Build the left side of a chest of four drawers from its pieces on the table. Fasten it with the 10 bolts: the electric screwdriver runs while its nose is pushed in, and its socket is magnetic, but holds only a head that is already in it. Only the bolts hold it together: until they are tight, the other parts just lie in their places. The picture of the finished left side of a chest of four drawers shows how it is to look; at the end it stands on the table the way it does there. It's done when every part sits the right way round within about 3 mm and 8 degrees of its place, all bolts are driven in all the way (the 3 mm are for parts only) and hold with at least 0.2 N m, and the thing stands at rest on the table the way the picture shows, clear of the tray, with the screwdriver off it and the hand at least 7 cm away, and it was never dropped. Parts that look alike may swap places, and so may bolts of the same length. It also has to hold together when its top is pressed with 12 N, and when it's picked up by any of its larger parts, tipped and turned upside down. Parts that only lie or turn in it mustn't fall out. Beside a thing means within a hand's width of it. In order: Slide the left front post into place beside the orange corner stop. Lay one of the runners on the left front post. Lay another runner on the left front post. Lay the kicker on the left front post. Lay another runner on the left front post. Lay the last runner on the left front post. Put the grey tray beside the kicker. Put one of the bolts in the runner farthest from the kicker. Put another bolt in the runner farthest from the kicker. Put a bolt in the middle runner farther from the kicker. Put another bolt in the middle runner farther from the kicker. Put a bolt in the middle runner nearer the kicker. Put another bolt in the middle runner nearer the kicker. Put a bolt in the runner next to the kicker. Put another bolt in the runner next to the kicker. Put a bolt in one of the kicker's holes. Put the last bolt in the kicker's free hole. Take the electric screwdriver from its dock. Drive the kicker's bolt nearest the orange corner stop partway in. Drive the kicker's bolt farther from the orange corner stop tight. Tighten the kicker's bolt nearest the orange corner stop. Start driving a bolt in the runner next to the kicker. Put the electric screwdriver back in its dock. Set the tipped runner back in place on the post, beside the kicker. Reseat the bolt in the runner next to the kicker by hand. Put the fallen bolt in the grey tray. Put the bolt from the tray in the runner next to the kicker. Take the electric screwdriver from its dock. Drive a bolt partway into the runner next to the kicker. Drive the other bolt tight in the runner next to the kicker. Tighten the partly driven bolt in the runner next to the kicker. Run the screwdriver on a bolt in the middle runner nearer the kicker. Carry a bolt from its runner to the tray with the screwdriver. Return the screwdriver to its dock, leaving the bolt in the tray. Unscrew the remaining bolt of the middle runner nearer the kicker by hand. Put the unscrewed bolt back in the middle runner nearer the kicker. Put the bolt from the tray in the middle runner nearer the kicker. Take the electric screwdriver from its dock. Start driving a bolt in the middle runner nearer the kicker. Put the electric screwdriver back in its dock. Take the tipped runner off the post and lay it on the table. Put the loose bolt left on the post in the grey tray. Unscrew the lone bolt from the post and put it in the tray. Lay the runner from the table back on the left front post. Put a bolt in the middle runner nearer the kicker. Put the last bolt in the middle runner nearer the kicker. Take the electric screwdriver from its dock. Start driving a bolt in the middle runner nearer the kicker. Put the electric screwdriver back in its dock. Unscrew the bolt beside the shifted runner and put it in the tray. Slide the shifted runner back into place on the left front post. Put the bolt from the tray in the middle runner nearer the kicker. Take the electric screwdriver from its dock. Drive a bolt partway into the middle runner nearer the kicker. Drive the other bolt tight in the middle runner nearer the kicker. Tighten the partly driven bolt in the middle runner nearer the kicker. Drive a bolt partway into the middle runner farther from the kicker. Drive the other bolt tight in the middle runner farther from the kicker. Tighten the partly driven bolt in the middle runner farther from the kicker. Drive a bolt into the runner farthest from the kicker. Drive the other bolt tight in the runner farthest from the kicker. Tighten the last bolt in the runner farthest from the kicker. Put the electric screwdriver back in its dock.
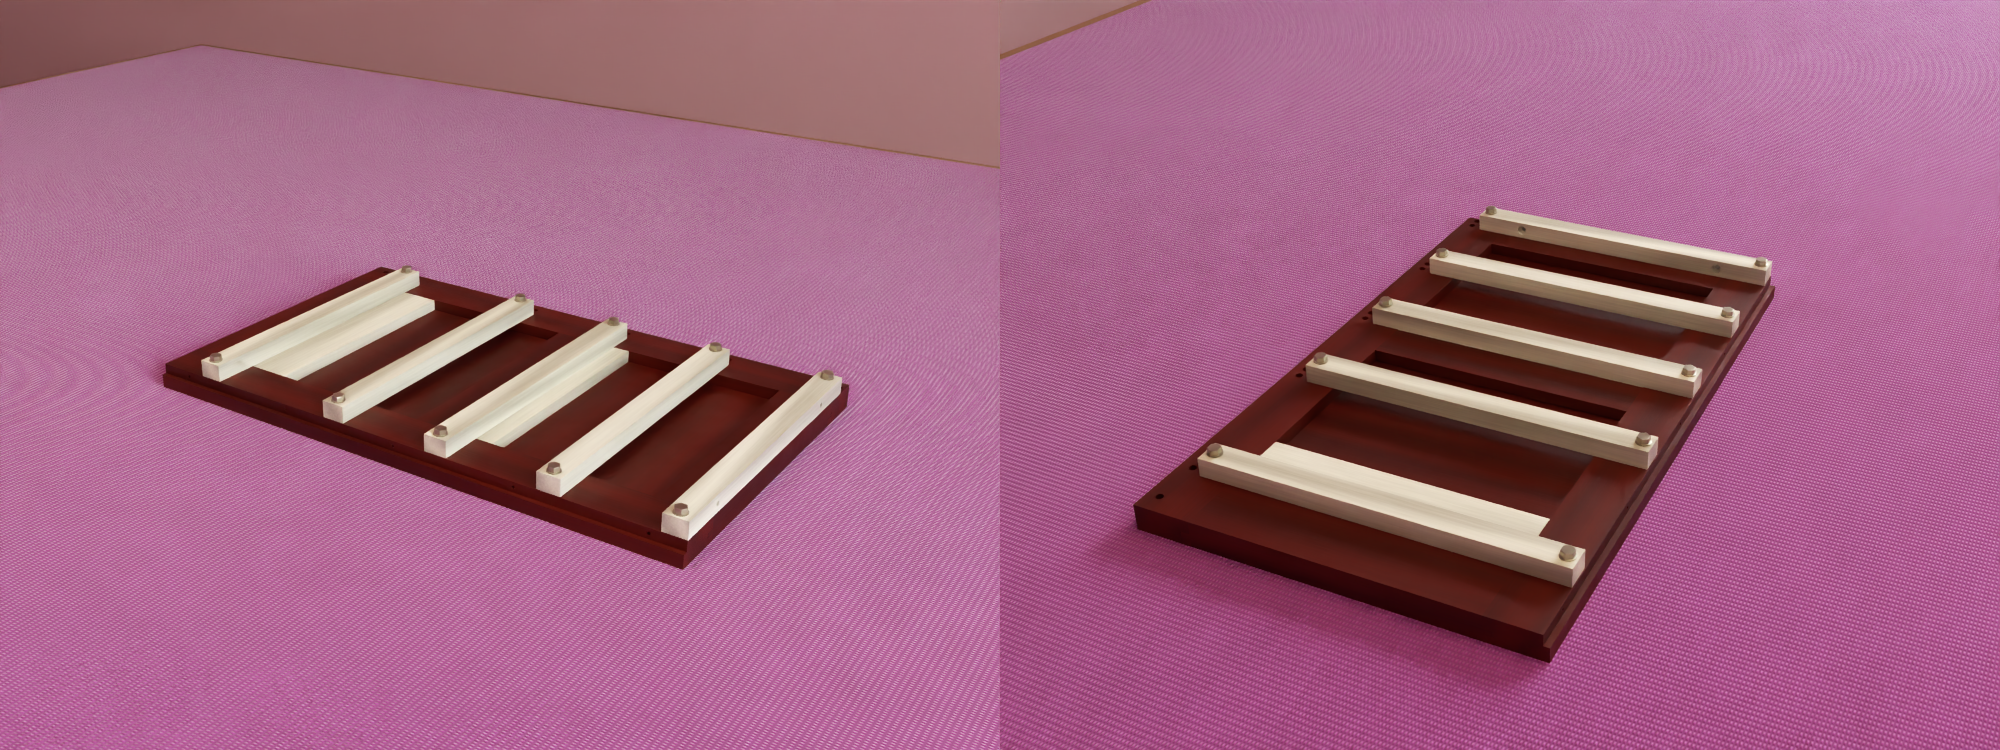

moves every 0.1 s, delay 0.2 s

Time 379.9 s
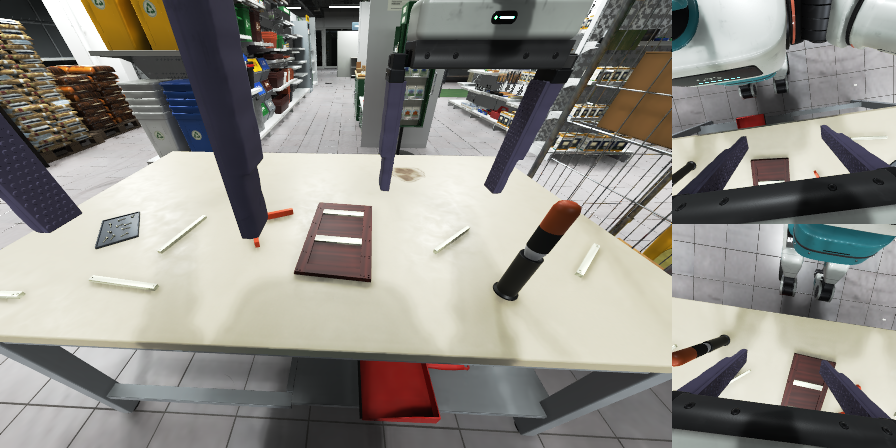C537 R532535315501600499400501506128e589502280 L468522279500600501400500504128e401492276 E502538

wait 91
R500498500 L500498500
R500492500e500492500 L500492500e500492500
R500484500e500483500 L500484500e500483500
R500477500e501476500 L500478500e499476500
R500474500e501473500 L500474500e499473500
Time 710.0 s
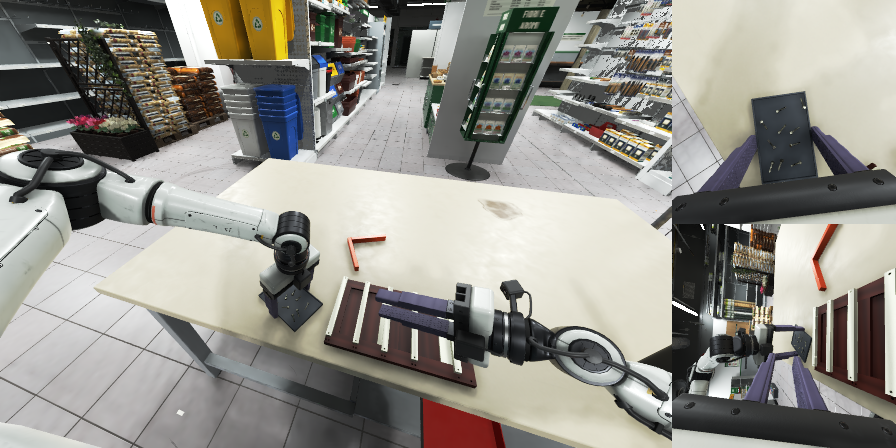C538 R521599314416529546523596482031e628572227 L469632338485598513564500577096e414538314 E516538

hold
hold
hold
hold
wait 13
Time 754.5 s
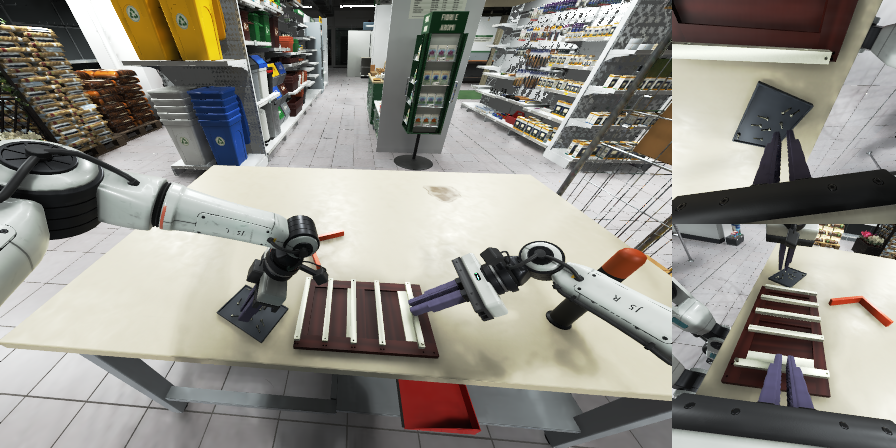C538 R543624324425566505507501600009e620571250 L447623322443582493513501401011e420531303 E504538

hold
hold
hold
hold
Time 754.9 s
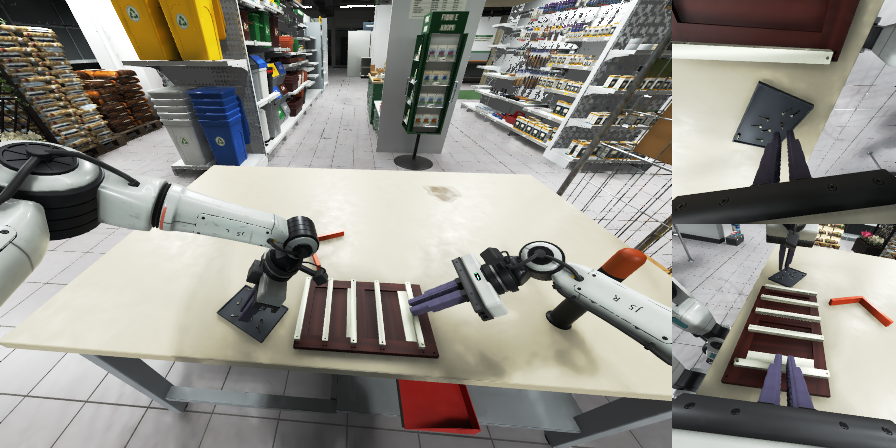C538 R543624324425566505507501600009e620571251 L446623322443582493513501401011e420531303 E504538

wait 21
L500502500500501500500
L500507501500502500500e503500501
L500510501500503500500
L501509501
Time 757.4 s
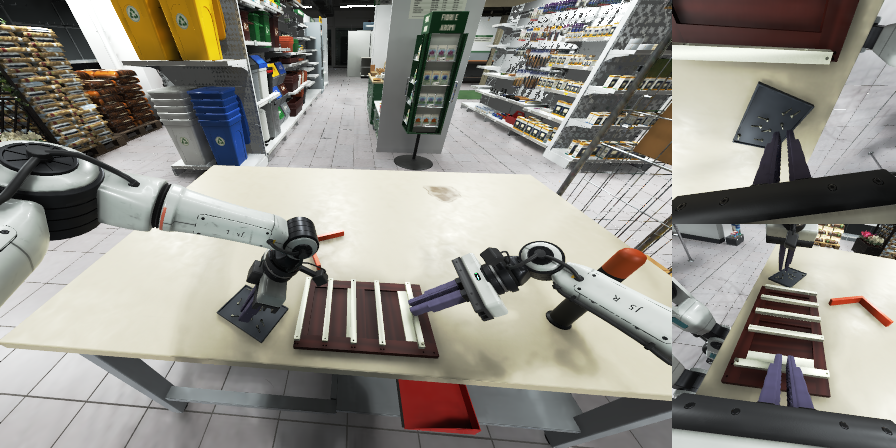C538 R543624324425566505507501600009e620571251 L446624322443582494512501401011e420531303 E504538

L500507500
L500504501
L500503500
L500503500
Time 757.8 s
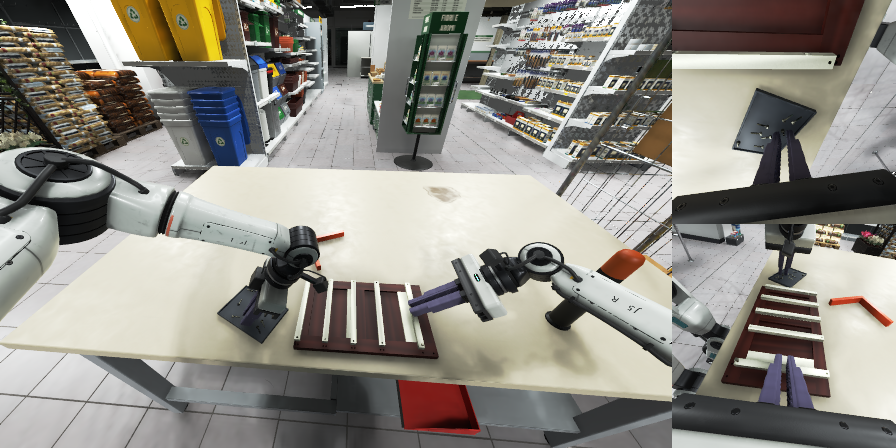C538 R543625324425566505507501600009e620572251 L447628322443582495510501401011e422533304 E504538

L500503500
L500503501500500500489
hold
hold
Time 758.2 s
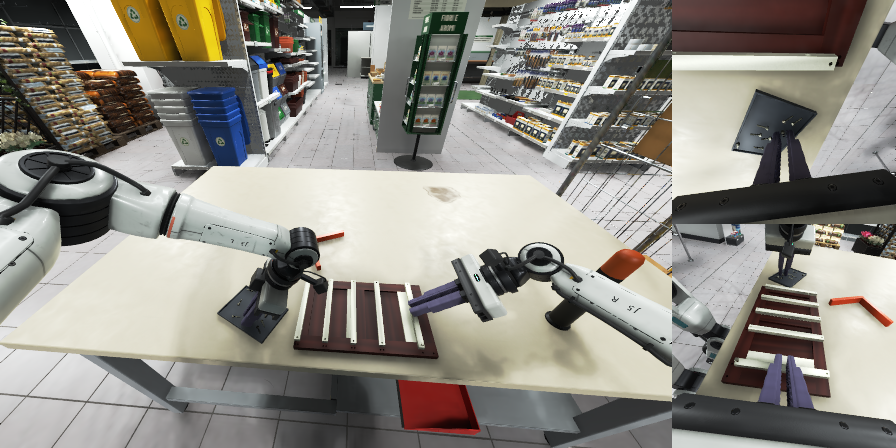C537 R543625324425566505507501600009e620572251 L447629322443582495510501401011e422534304 E504538

hold
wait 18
L500502500
L501495500
L504486500500500498500
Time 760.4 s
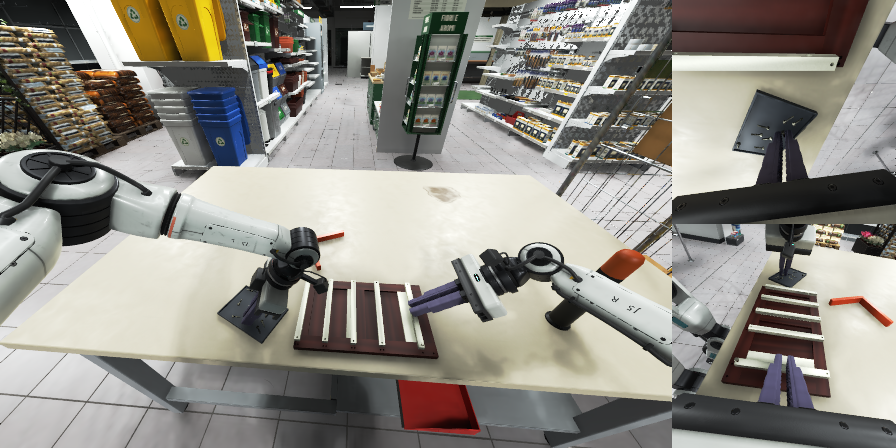C537 R543625324425566505507501600009e620572251 L447629323443582495510501401006e422534304 E504538

L512481503500500496500
L523484506499500493500
L537491509499501489500
L549497512499502485500
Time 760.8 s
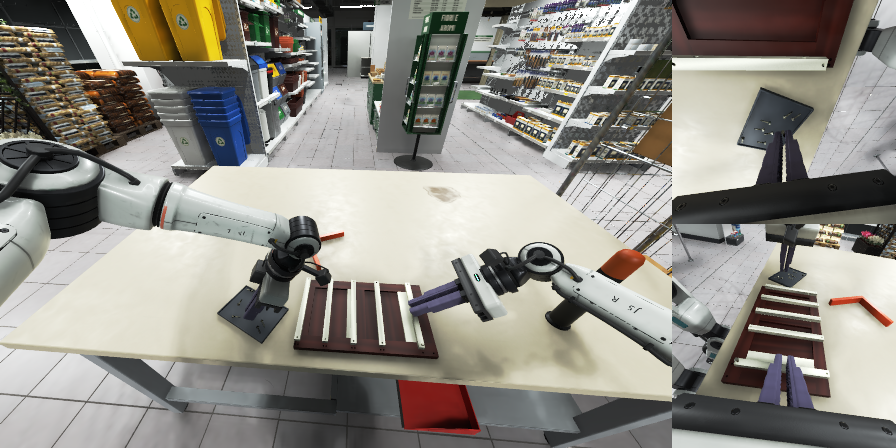C538 R543625324425566505507501600009e620572251 L450623323447585495510501400006e421531303 E504538

L555500513499502483500
L557500513500502482500
L557499514500502481500
L557499514500502482500
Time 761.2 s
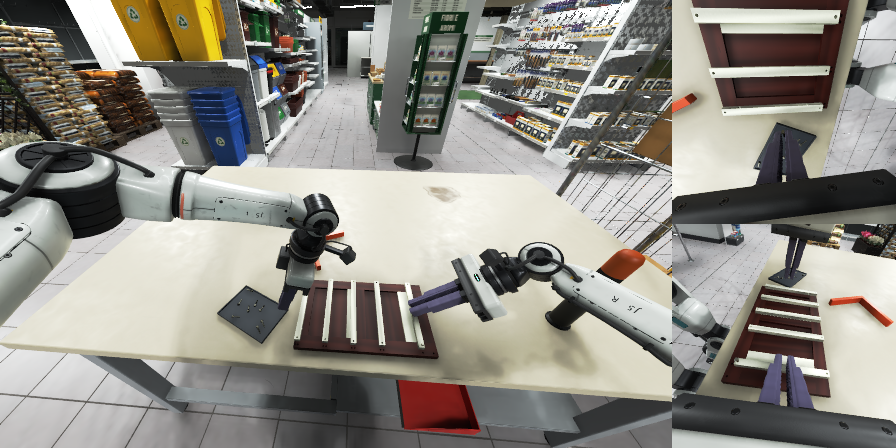C538 R543625324425566505507501600009e620572251 L472621328467594494507497400006e425532304 E504538

L557499514501502482500
L557500514501502482500e514508502
Re499501500 L556499515501502481500
L556499514501502481500e515512500
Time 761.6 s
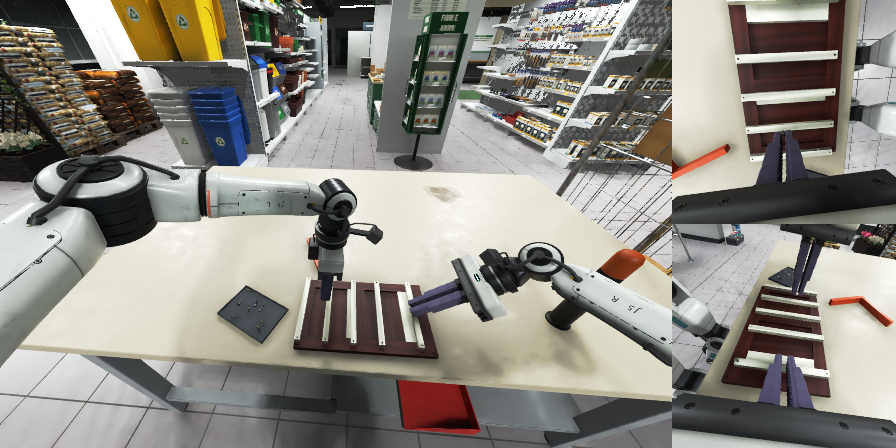C538 R543625324425566505507501600009e620572251 L496620333492600495503495400006e432536305 E504538

Re501504500 L556499513501502482500
L557495514502502482500e519513499
Re499498500 L557496513502502482500
L555499513502502482500
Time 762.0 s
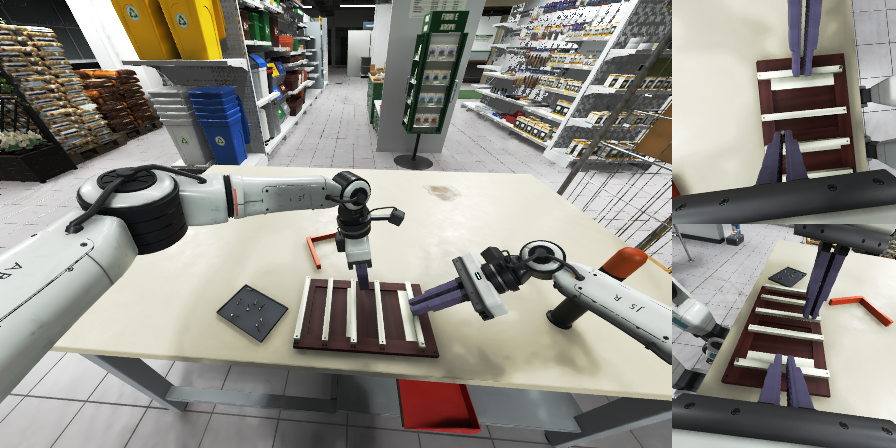C538 R543623324425566505507501600009e620571250 L520617339519598495499495400006e440539305 E504538

L549500513502501484500
L539501511502501487500
L524507506502501492500
L510511503
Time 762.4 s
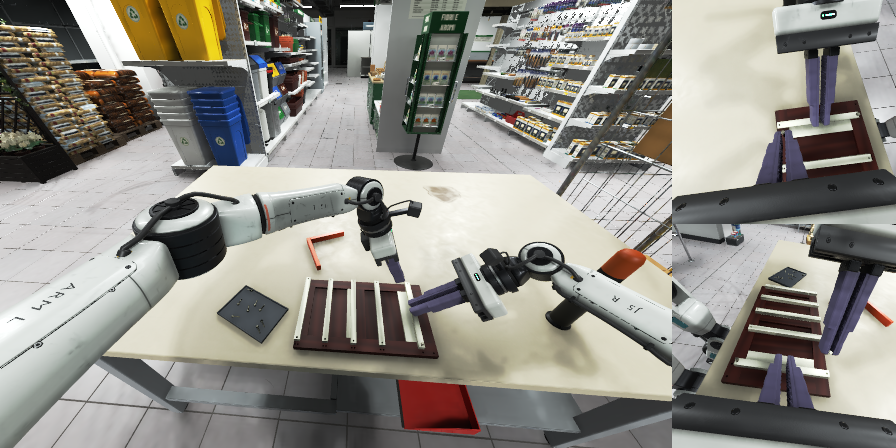C538 R543624324425566505507501600009e620572250 L542616344542591496495498400006e450549304 E504538

L503509502
L500506501
L500503500
L500503500
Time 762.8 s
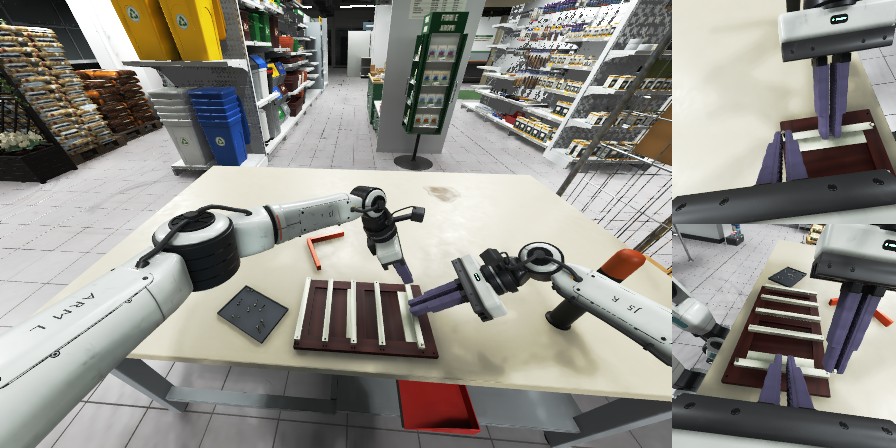C538 R543624324425566505507501600009e620572250 L547620345546588497494499400006e454553302 E504538

hold
hold
hold
hold
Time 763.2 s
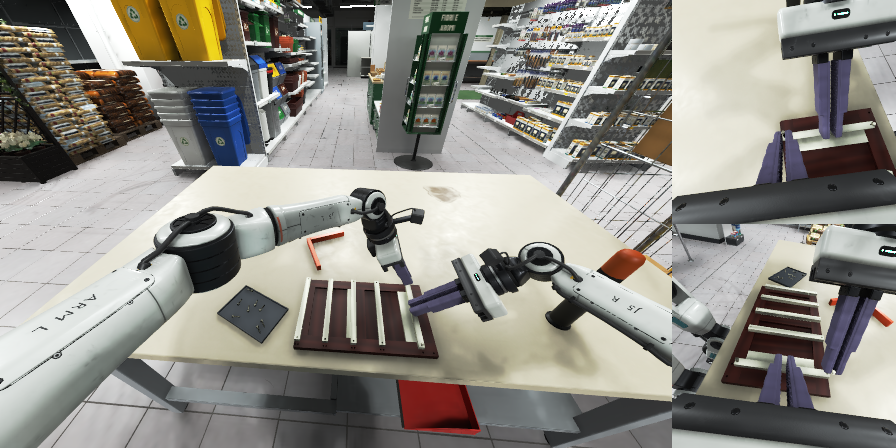C538 R543624324425566505507501600009e620572250 L547621345546589497494499400006e454553302 E504538

hold
L500500500
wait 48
L500502500
L499504500
L499505501
hold
L500502500
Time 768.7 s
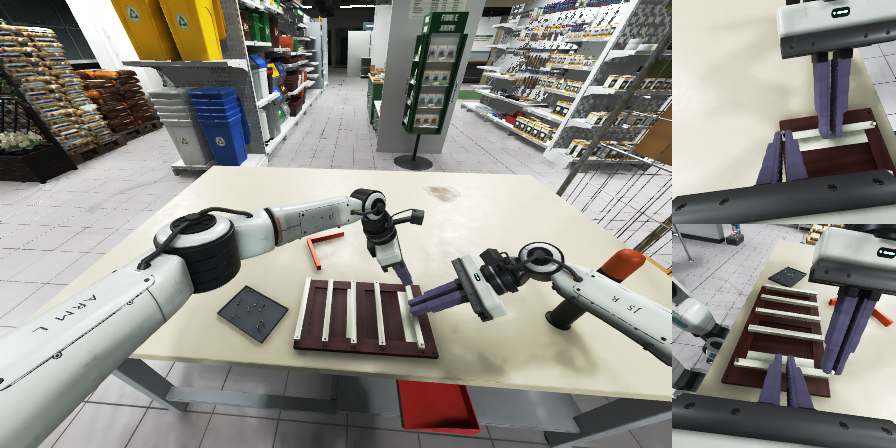C538 R543624324425566505507501600009e620572251 L546621345546589497494499400006e454554302 E504538

L501502500
hold
L501503501
L500502500
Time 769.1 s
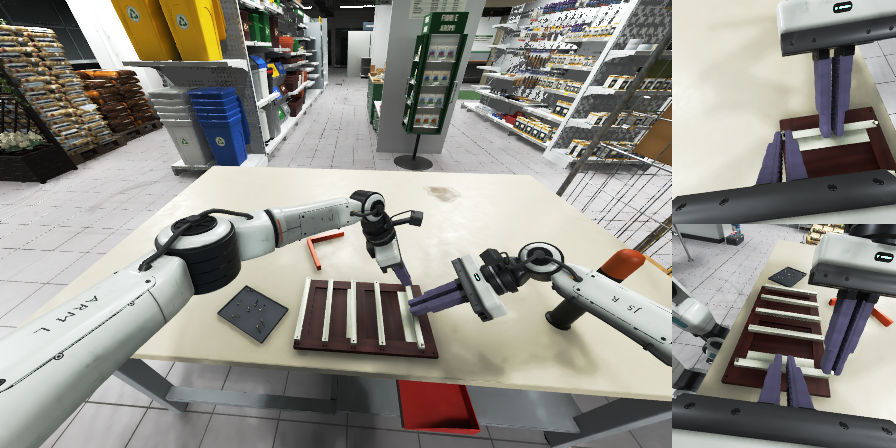C538 R543625324425566505507501600009e620572251 L546622345546588497494499400006e454554302 E504538

L500501500
L501501500500500499500
L501501501499500498500
L501501501499500494500
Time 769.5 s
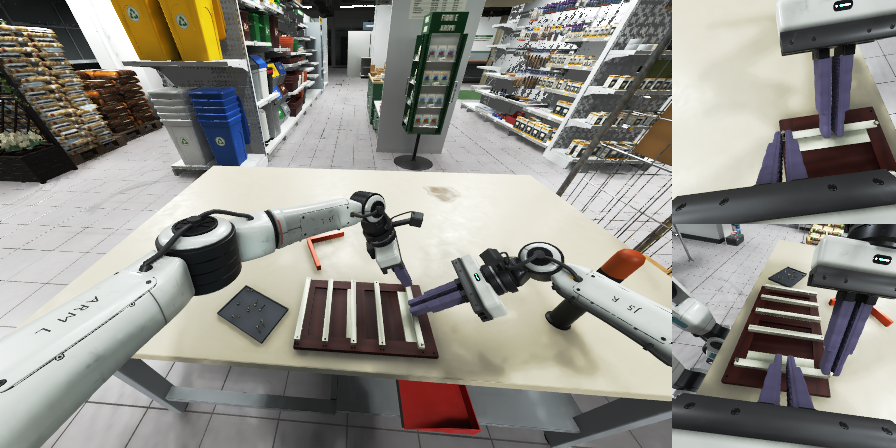C538 R543624324425566505507501600009e620572251 L547622345547588497494499400006e454554302 E504538

L501501500500500490500
L500501500500500488500
L500502500499500487500
L500502501498500486500
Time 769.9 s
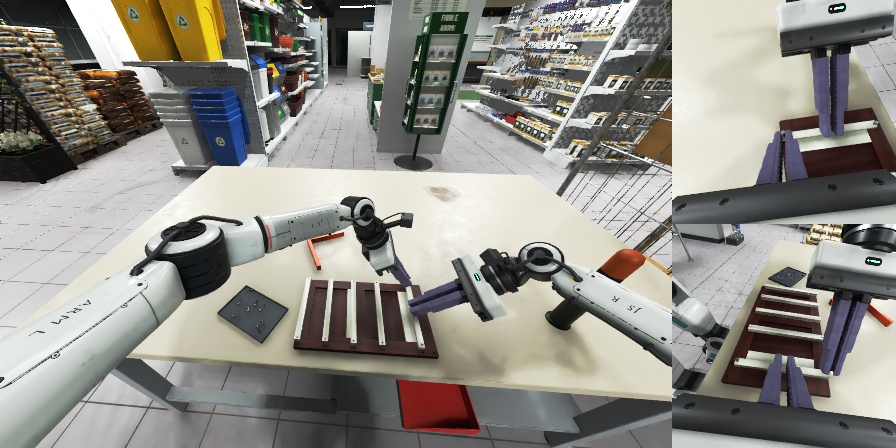C538 R543624324425566505507501600009e620572251 L546623345556583496494499400006e449557303 E504538

L500502501499500486500
L499501501500500489500
L499501501500500493500
hold
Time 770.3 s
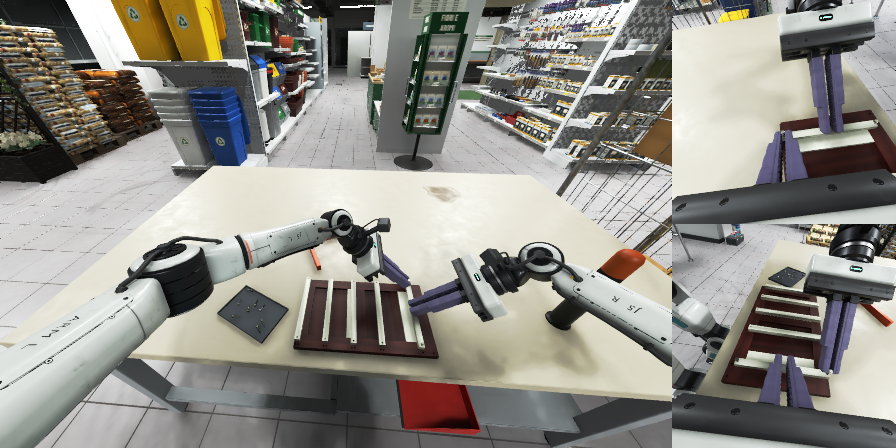C538 R543624324425566505507501600009e620572251 L545623345571570495494499400006e441566301 E504538

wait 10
L500501501
hold
L500501501500499500500
hold
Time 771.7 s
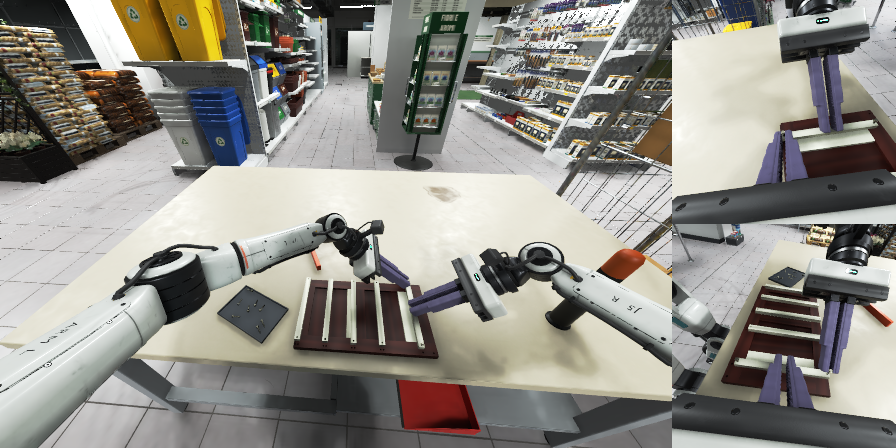C538 R543624324425566505507501600009e620572251 L545623345574567494494499400006e438569300 E504538

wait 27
L500501501500500500514
L500501501500500500505
hold
L500500500
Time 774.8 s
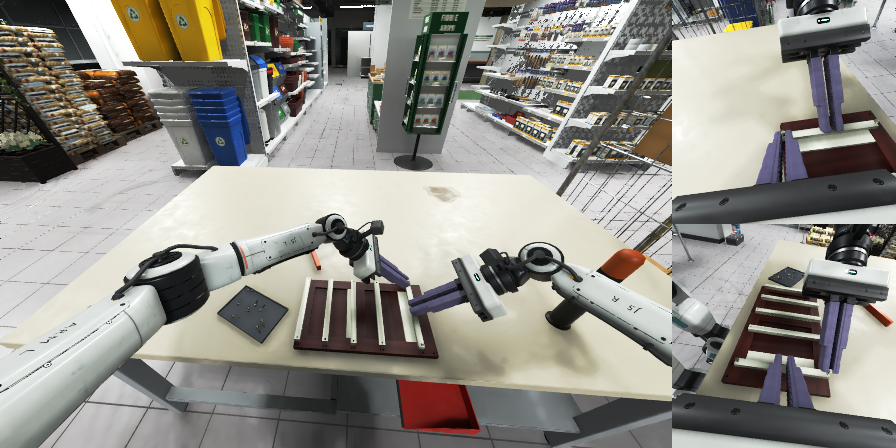C538 R543624324425566505507501600009e620572251 L545623345574567495494499400006e438569300 E504538

hold
hold
hold
L497494500
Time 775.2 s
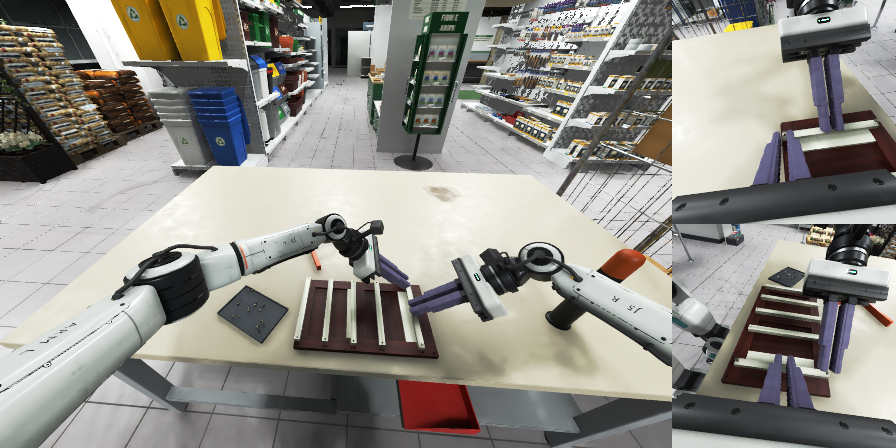C538 R543624324425566505507501600009e620572251 L545623345574567495494499400011e438569300 E504538

R500503499 L492486500501501501500
R500496499 L483485498504502504500
R500487499 L475489496508504506500e474480505
R489482501 L470493495512506508500
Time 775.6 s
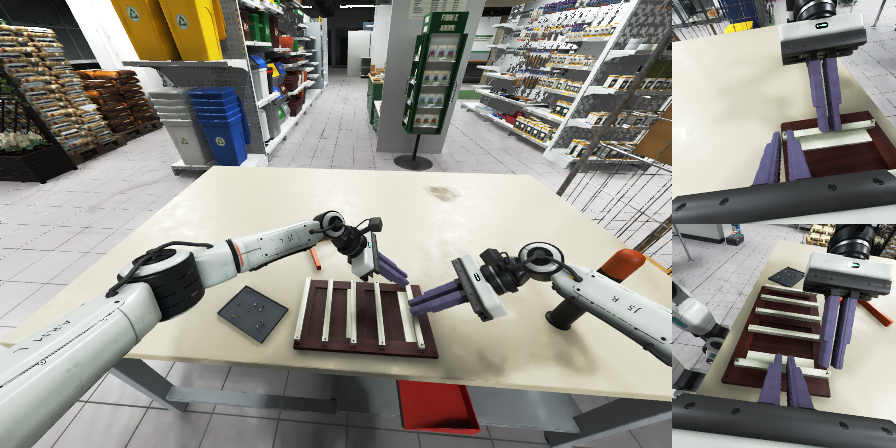C538 R543624324425566505507501600009e620572250 L543620345574567495494499400011e436567301 E504538

R476486502 L468497495513507510500
R464494502 L467500494513507512500
R457501502 L467500494513507512500
R463506502 L467499494512508512500
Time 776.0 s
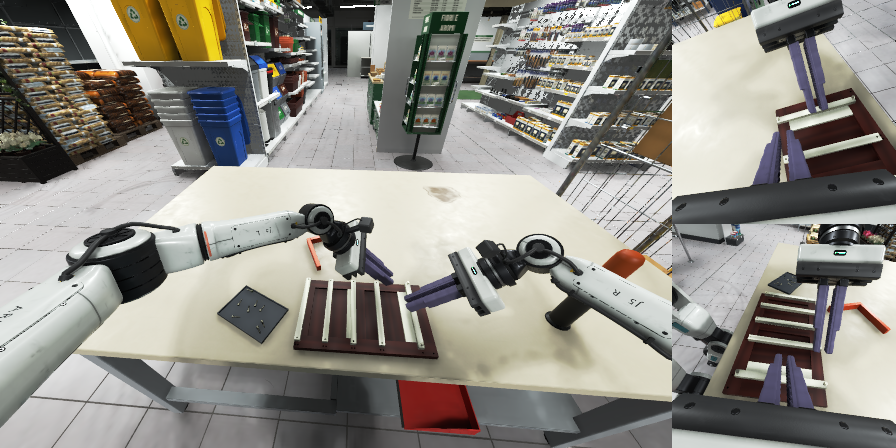C538 R538619324425566505507501600009e619571252 L531617343565576502486515402011e424558302 E504538

R476509502 L466499495511508512500
R488511501 L466499495511508513500
R496512500 L466500494511509514500
R499509500 L466500494510509514500
